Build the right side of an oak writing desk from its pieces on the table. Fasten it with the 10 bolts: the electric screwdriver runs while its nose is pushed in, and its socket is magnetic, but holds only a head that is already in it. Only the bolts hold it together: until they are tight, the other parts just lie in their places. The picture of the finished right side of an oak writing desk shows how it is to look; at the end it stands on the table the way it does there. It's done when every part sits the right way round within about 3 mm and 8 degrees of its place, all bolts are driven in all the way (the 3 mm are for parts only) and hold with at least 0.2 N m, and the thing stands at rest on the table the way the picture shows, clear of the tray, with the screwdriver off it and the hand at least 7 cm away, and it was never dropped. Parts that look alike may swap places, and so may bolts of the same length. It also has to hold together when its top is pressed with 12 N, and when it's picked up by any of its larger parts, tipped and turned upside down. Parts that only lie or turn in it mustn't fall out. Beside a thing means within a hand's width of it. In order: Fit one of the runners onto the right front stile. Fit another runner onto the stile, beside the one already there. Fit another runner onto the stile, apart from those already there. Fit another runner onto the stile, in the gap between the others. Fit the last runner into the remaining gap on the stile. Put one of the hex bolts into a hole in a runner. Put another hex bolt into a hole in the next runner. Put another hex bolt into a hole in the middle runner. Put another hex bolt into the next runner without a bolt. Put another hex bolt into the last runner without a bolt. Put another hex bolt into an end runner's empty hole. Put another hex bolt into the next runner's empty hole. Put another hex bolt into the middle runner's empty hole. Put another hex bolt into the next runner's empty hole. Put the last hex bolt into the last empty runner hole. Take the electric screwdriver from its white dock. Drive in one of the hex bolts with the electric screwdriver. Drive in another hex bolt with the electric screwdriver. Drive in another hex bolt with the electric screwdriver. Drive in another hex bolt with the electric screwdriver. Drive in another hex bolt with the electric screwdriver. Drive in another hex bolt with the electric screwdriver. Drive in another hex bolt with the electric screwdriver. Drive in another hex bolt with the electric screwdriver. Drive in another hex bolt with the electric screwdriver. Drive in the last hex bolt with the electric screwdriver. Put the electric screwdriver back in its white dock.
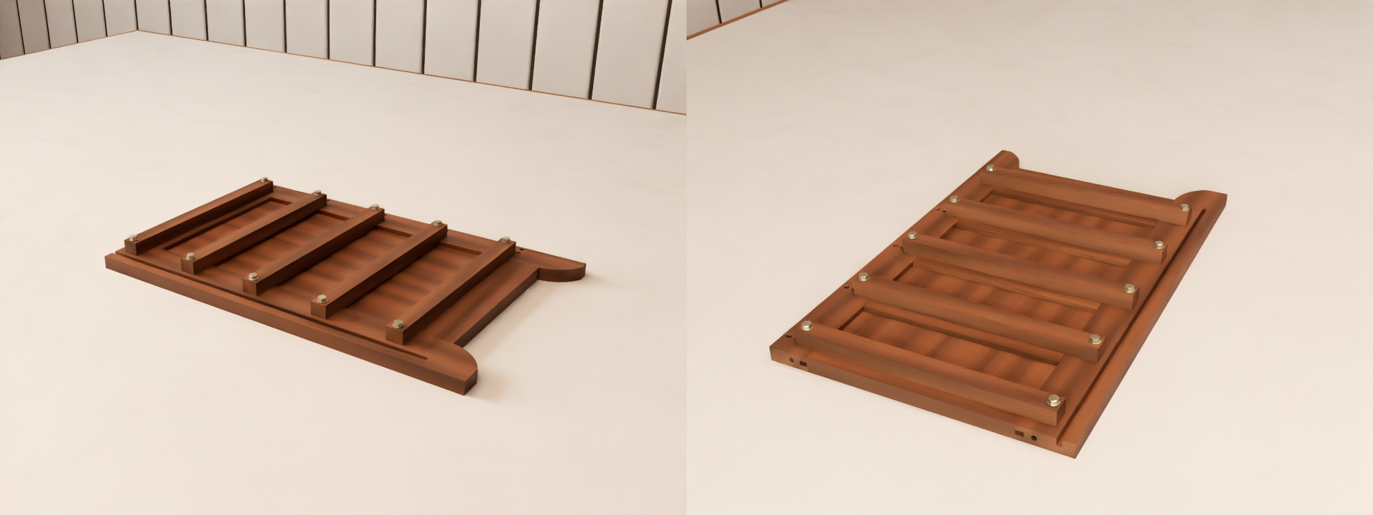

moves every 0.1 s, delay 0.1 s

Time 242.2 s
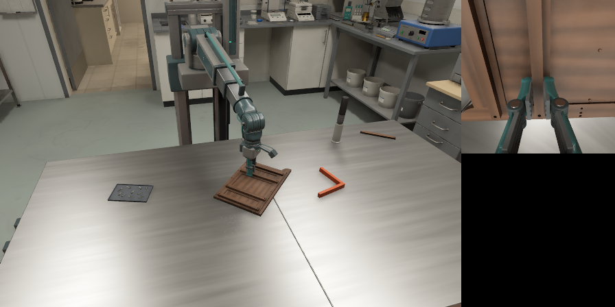C533 R521686501500600500451500413011e512622524

hold
R499501500
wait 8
R499501500500500500514
R499500500500500500513
hold
hold
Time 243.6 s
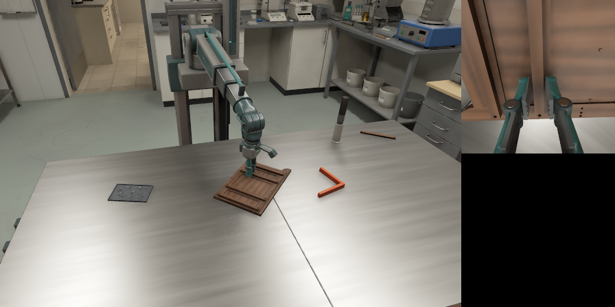C533 R521686501500600500450500413026e512622524

hold
hold
hold
hold
hold
hold
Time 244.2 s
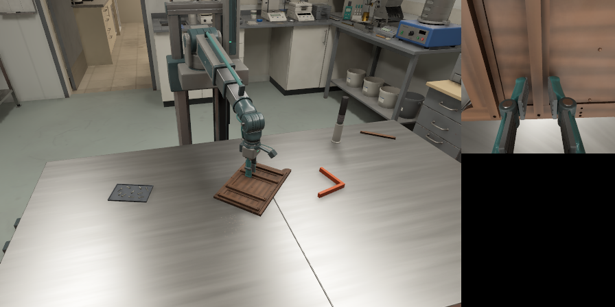C533 R521686501500600500450500413024e512622524

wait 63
R500498500
R500493499
R502484497
R508471493
R517460490500499500500
R530453489
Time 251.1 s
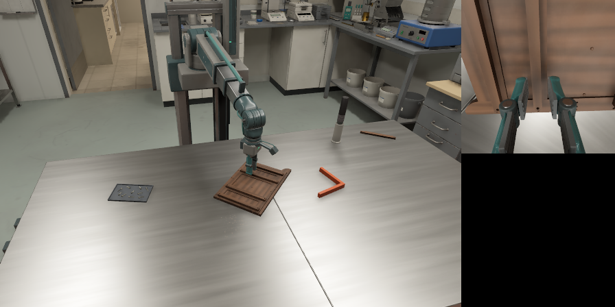C533 R523678499500600500451500413024e513616522

R541452491500499500506
R550454496500499500500
R556457501500499500500
R561462506
R564466510500499500500
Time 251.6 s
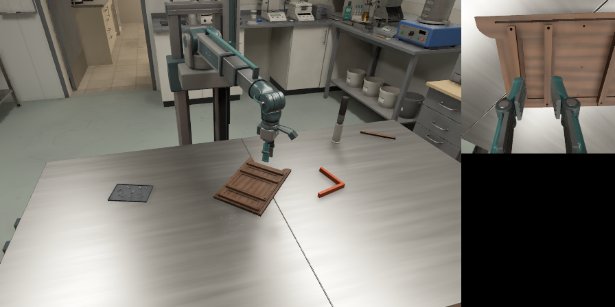C533 R542660498499600500452499412030e530601520

R567471514
R569475517500498500500
R570480520
R569483520
R569484521501499499500
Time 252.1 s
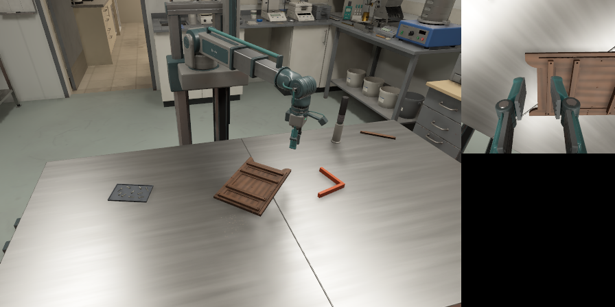C533 R569650504499600500453499411030e554592525

R567484522
R566486524
R565487526500499499500
R565489530
R565490533500499500500
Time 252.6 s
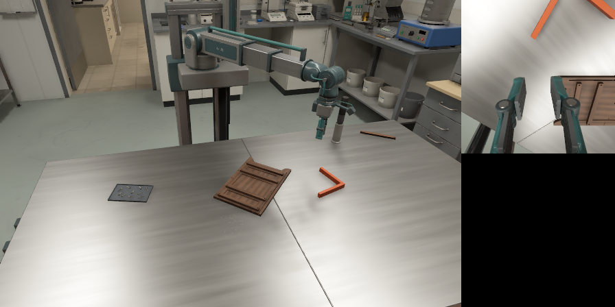C533 R595645513499600500454500411030e577588532

R563493537500499500500
R562495538
R561497540
R562498541501499499500
R562500541
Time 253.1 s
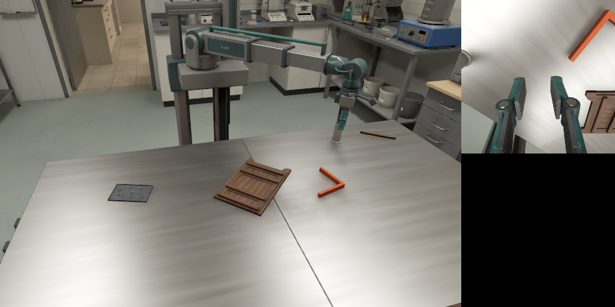C533 R619643528499600500455499411030e599586544

R562502542
R561504544500499500500
R559506547500498500500
R556507548
R554509549
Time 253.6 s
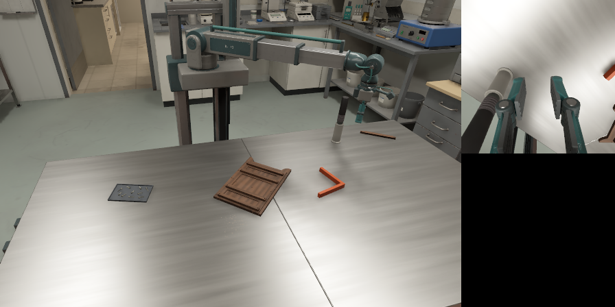C533 R643644546499600500457500410030e621587559

R552511548
R551514548500499499500
R549518549
R546522551
R542527552501499500500
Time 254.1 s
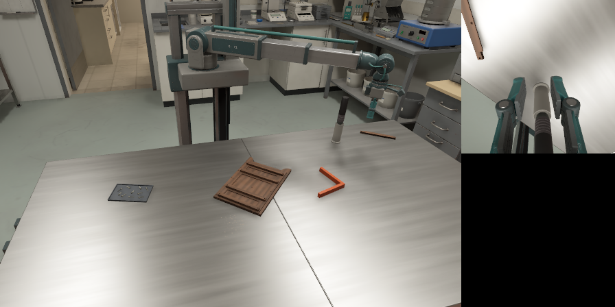C533 R663650565499600500458500409030e640592575

R537532553501498500500
R531538553
R523542550
R514545541
R506544530500499500500
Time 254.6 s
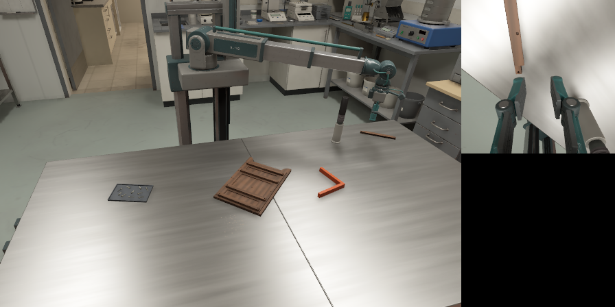C533 R675665585499600500460500409030e651605592

R502536518
R500526510
R500515504
hold
hold
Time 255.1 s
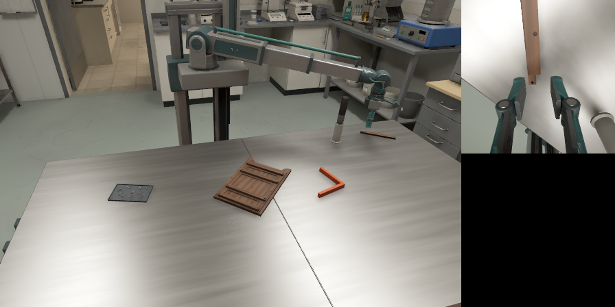C533 R675675590499600500460500408030e651615597

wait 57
R500500499
R503502498
R506506496
R509512494
R510517492
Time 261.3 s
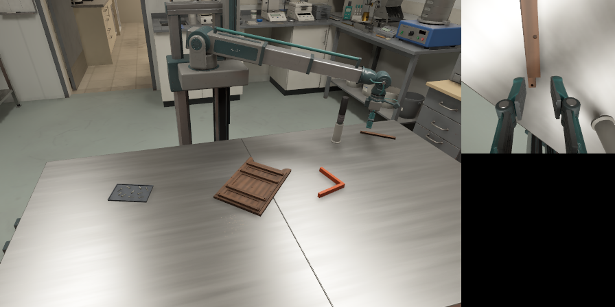C533 R677677589499600500460500408030e653616596

R508519494
R505519496
R503516498
R501512499
R501509500
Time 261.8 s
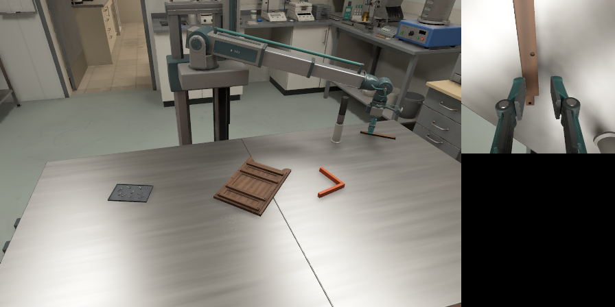C533 R679683587499600500460500408030e655622594

R500508500
hold
hold
R500503500500499500500
hold
hold
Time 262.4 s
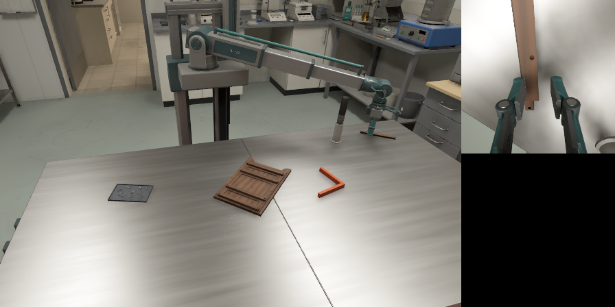C533 R679685587499600500461500408030e655623594

R500502500500500500500
hold
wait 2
R501502500
R501502502
R502502503
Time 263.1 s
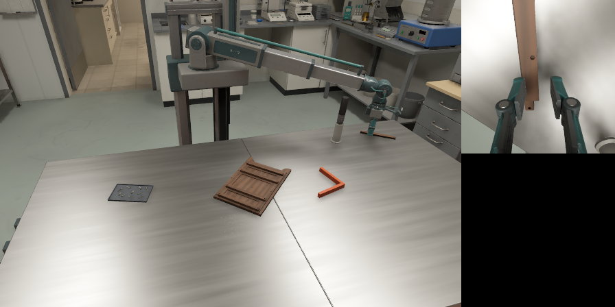C533 R679685587500600501461500408030e655623594

R503502505
R503502505
R503502505
R502503504
R502504504
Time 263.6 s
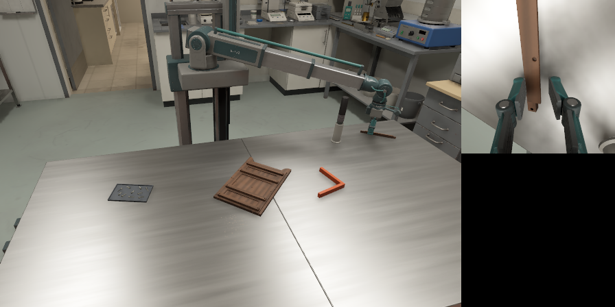C533 R680685589499600501461500408030e656623596

R502504504
R503504505
R503503505
R503502507
R503501508
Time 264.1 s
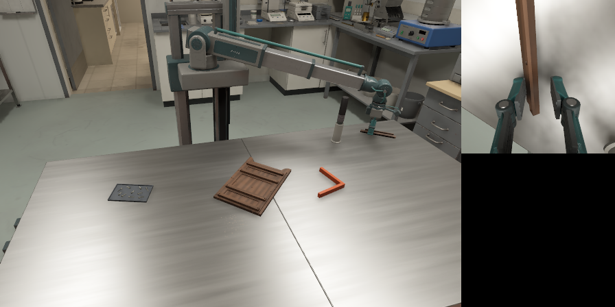C533 R681686591499600501461500408030e657624597

hold
hold
R501500501
hold
hold
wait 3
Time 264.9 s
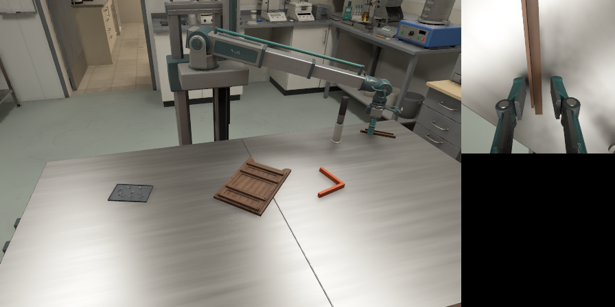C533 R682686593499600500461500408030e658624599

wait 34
R500499500
R500497500
R499494500
R499491500
R499488499
R498488495
R496490490
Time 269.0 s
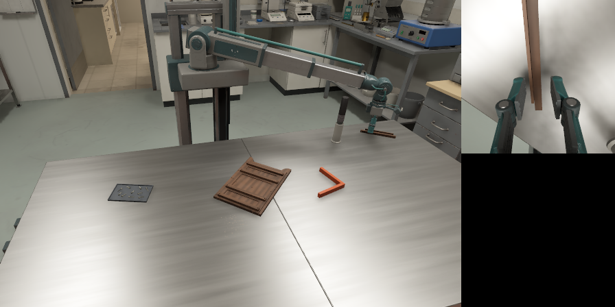C533 R681683592499600500461500408030e657621599

R494494487
R494499486
R495503490
R497505494
R498506497
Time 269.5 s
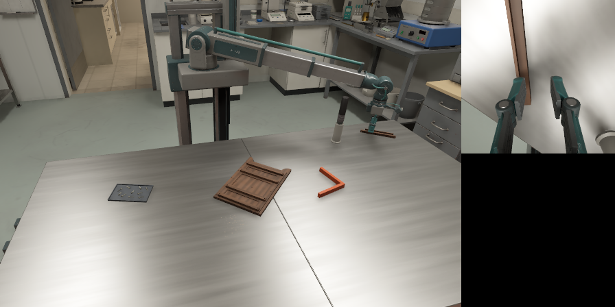C533 R679682588499600501461500408030e655621595

R499506499
R501505502
R502504504
R503502507
R504501507
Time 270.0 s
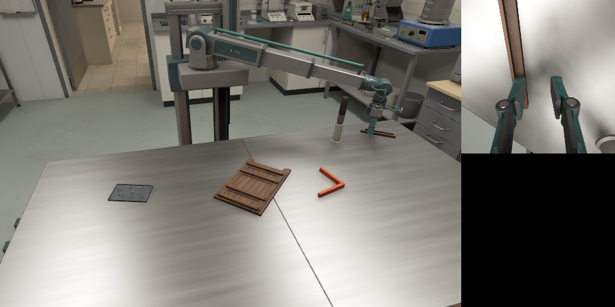C533 R679684588499600501461500408030e656623595

R504500507
R504501507
R503501507
R503502507
R503502507
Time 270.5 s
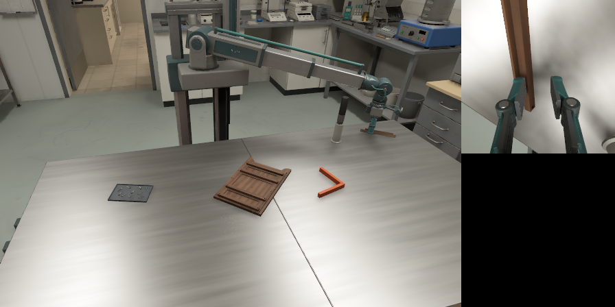C533 R681684591499600500461500408030e657623598

R503502507
R503502507
R503502508
R503501508
R503501507
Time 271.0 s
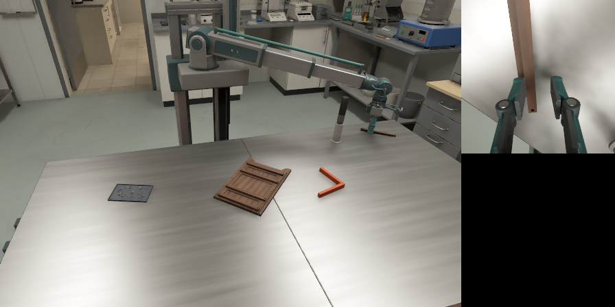C533 R682685594499600500461500408030e658623600

hold
R501500502
hold
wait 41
R501502501
R501503501
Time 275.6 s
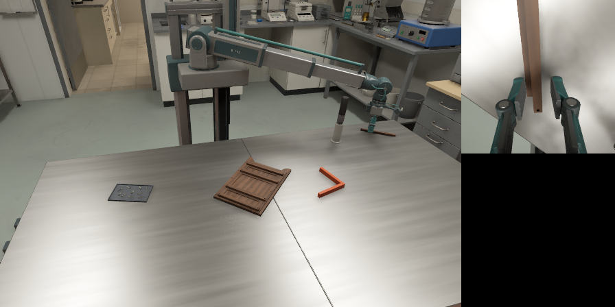C533 R683685595499600500461500408030e658624601

R501505501
R501506501
R500505501500500500470
R500503501
hold
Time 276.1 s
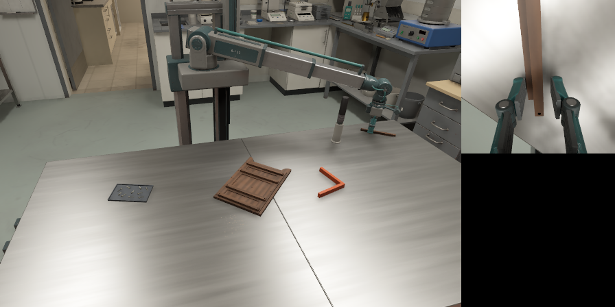C533 R683687596499600500461500408027e659625602

hold
hold
hold
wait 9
R501497499
R501492496
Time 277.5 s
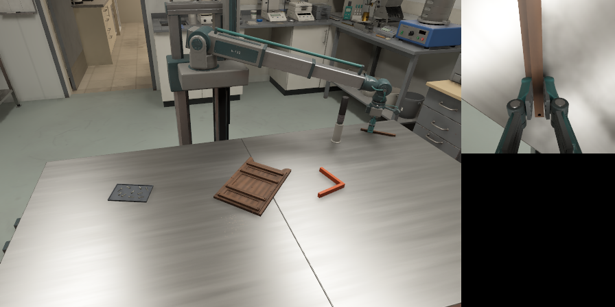C533 R683687596499600500461500408011e659625602

R502484486500508500500
R501476474500521500500
R494473458500532500500
R485474446500539500500
R474478439500540500500
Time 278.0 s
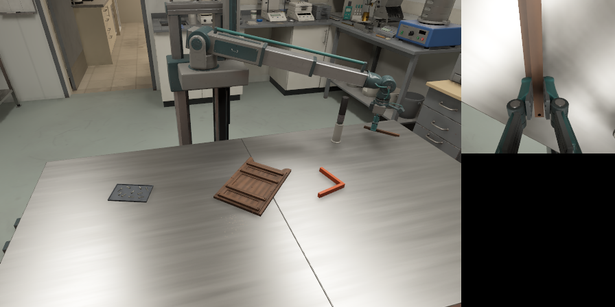C533 R682679585499600501437500422011e658618592

R467481438500538500500
R462484439500536500500
R459486442500534500500
R457488444499532500500
R455489446499531500500
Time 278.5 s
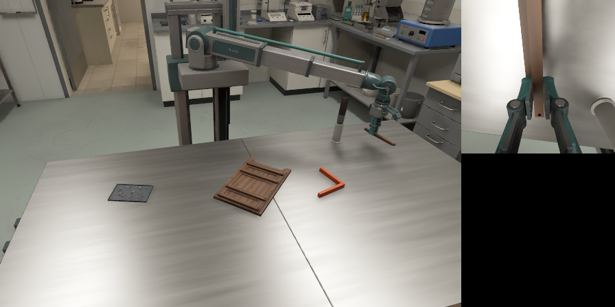C533 R667672561500600501408500462011e644612571

R452490447499529500500
R449492449500529500500
R448493449500528500500
R448493449500528501500
R448493449500527501500
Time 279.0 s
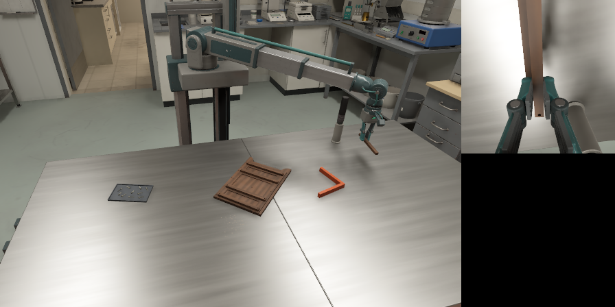C533 R647669541500600501400500501011e626609553

R447494450500527501500
R446496451500526500500
R444498453500526500500
R442499454499526500500
R441499456499526500500
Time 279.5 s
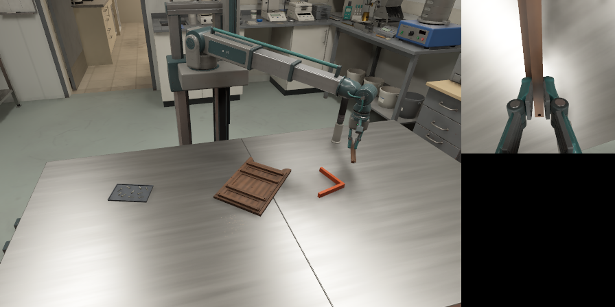C533 R625667521500600501407500536011e606607537

R442499457499526500500
R443500458500526500500
R443501458500527501500
R441502458500527501500
R440502460500527501500
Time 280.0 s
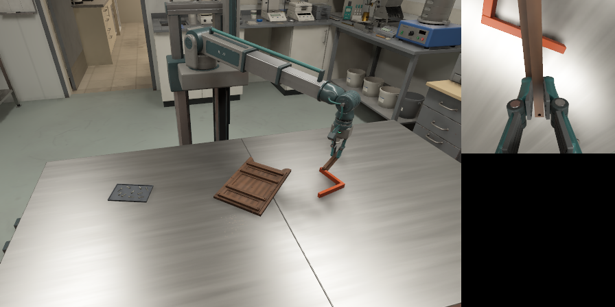C533 R602667505500600501426500567011e586607523

R438503463500527500500
R437504466500527500500
R436505467500528500500
R435505468500528501500
R435505468500529501500
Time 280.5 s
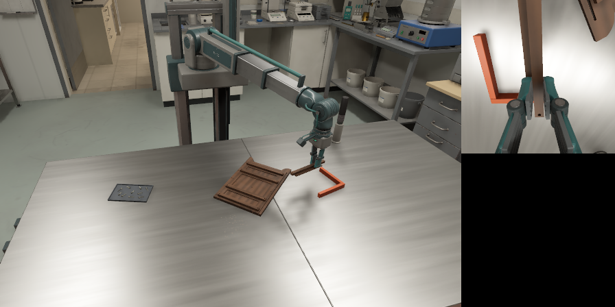C533 R578669491501600501456499590011e563609511

R435505470499530501500
R434505472499532500500
R433507476499534500500
R432508480500536500500
R432512485500538501500
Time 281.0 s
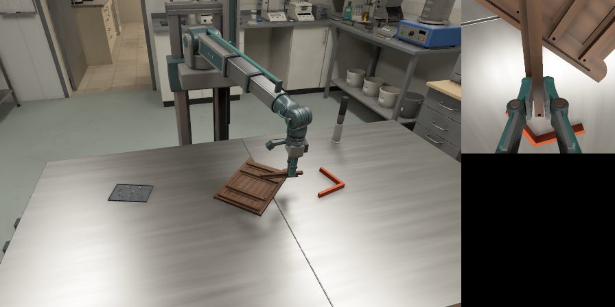C533 R551671481501600501499499600011e540611502

R433515489500541501500
R442519495500539501500
R456520501500533500500
R474518504500522500500
R487514505
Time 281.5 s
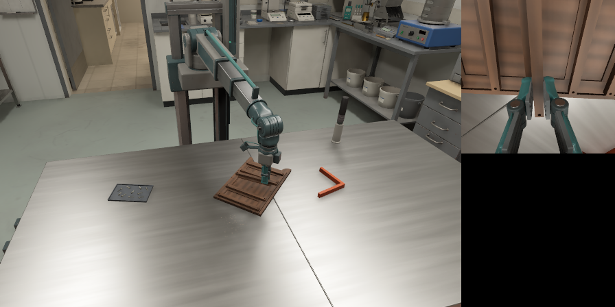C533 R531678479501600500546499589011e522616501

hold
hold
hold
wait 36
R499502500
R498504501
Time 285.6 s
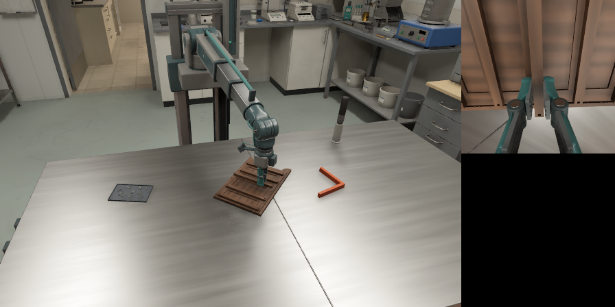C533 R529680480501600500549499587011e521618502

R498507501
R498510500
R499510499499500500500
R500509499
R500507500
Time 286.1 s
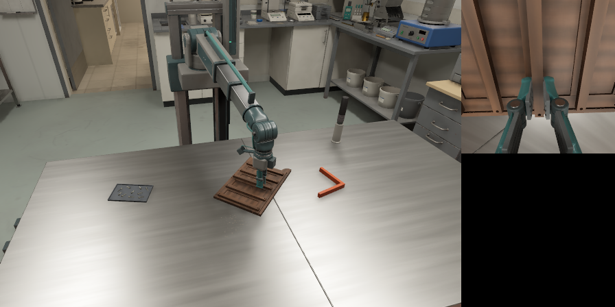C533 R529684480501600500549500587011e520621502

R500505501
R500503500
R500502499
R501502498
hold
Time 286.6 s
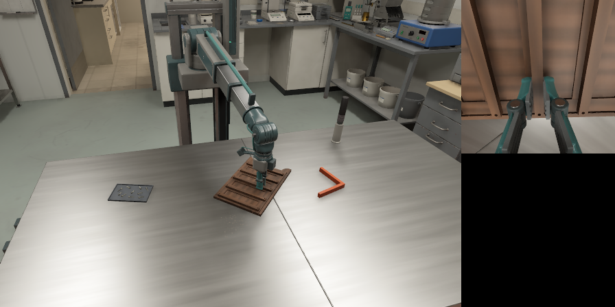C533 R529685480500600500549500587011e521622502

R502501499
R502500500
R502500499
hold
R501501499
R501502500
hold
R500502501
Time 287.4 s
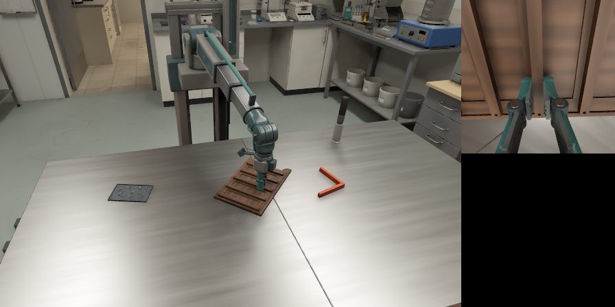C533 R529685479501600500549500587011e521623502

hold
hold
hold
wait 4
R500502500501500501515
R500501500501500501513
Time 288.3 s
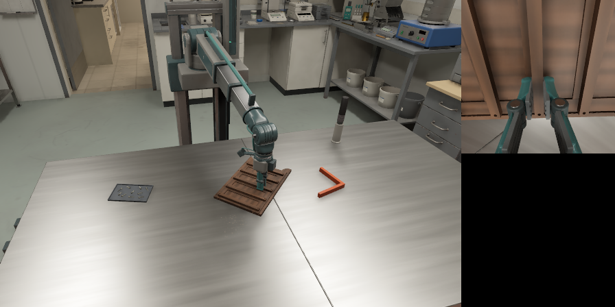C533 R529685479501600499549500587011e521623502

hold
hold
R499500500500500500500
hold
hold
